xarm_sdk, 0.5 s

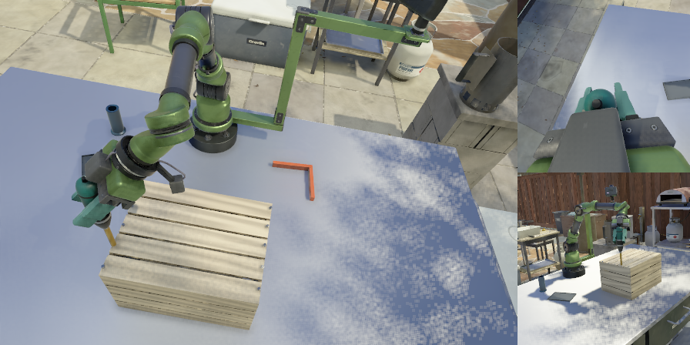R 547 -101 336, 33 -62 -71, -88 -47 0, 39. Camera 820 168 840, -64 1 -77, -13 98 12
arm.set_servo_cartesian([547.2, -100.9, 336.4, 179.8, -44.9, -61.7])
arm.set_gripper_position(352)

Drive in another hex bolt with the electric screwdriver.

arm.set_servo_cartesian([547.2, -100.8, 330.7, 179.7, -44.8, -61.8])
arm.set_gripper_position(263)
